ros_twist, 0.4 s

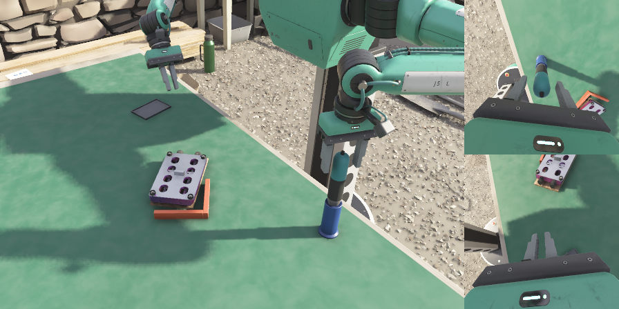R 417 -240 879, 11 63 -77, 99 -16 0, 14. L 370 424 967, -1 -1 -100, 94 -35 0, 62. Base. Camera 975 887 1527, -46 -66 -59, -82 57 0

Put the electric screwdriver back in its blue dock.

right_twist: {linear: {x: 0.000, y: 0.000, z: 0.000}, angular: {x: 0.00, y: 0.00, z: 0.00}}
right_gripper: {position: 0.014}
left_twist: {linear: {x: 0.001, y: 0.002, z: 0.151}, angular: {x: 0.00, y: 0.00, z: 0.00}}
left_gripper: {position: 0.062}
cmd_vel: {linear: {x: 0.000, y: 0.000}, angular: {z: 0.000}}
